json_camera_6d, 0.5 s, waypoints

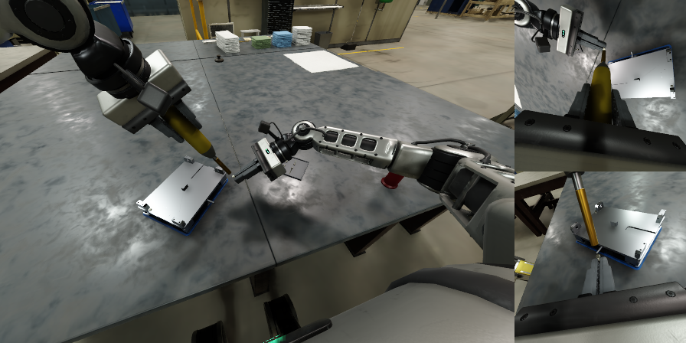R -52 16 497, -84 53 15, -32 -69 65, 2. L -138 -82 348, 24 33 91, -80 61 0, 34. Base. Head -18 47. Camera 457, 0 -68 -73
{"right": {"position": [-0.052, 0.016, 0.497], "rotation": [-0.445, -0.494, -0.747, -0.321, -0.691, 0.648], "gripper": 0.002}, "left": {"position": [-0.138, -0.082, 0.348], "rotation": [0.554, 0.725, -0.408, -0.795, 0.606, -0.003], "gripper": 0.034}, "base": [0.000, 0.000, 0.000], "head": [-0.317, 0.818]}

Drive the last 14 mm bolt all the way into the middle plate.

{"right": {"position": [-0.057, 0.009, 0.486], "rotation": [-0.444, -0.494, -0.748, -0.321, -0.691, 0.647], "gripper": 0.004}, "left": {"position": [-0.138, -0.083, 0.347], "rotation": [0.555, 0.726, -0.407, -0.795, 0.607, -0.001], "gripper": 0.000}, "base": [0.000, 0.000, 0.000], "head": [-0.316, 0.818]}
